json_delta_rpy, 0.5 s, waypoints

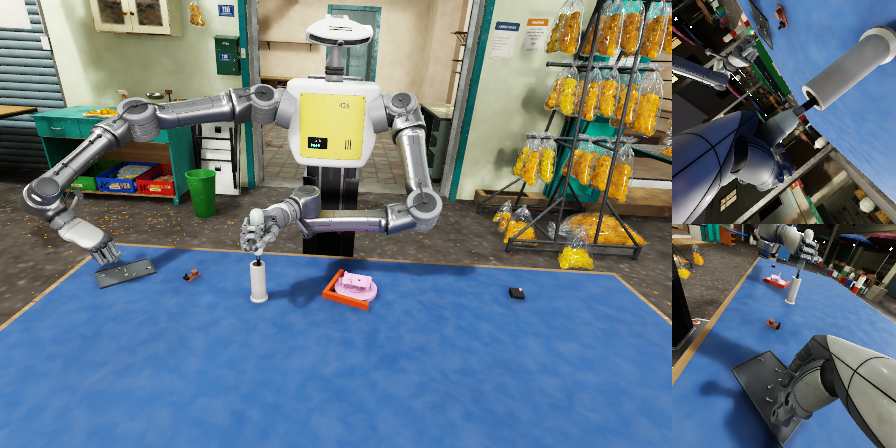R 493 -611 47, -30 8 -95, 37 93 -3, 0, tips 18 39 122, 19 63 124, 7 46 80, -11 44 71. L 629 -157 195, 100 0 -6, 1 99 13, 0, tips 18 -49 132, 18 -66 134, 7 -42 79, -10 -38 74. Base. Camera 1391 39 628, -90 -1 -43, -3 100 5

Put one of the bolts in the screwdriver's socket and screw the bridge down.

{"right": {"position": {"x": 0.0, "y": 0.2, "z": 0.1}, "thumb": {"thumb_x": 0.2, "thumb_y": -0.2, "thumb_z": 0.1}, "index": {"index_x": 0.0, "index_y": -0.1, "index_z": 0.0}, "middle": {"middle_x": 0.0, "middle_y": 0.1, "middle_z": 0.2}, "ring": {"ring_x": 0.0, "ring_y": 0.0, "ring_z": 0.1}}, "left": {"position": {"x": 7.3, "y": -2.2, "z": 84.3}, "rotation": {"roll": -0.3, "pitch": -0.2, "yaw": -0.3}, "thumb": {"thumb_x": -1.1, "thumb_y": -0.4, "thumb_z": -0.1}, "index": {"index_x": -0.6, "index_y": -0.7, "index_z": 0.6}, "middle": {"middle_x": -0.1, "middle_y": -1.1, "middle_z": -4.3}, "ring": {"ring_x": 0.0, "ring_y": -3.0, "ring_z": -7.0}}, "base": {"forward": 0.0, "left": -0.1, "turn_left": 0.0}}
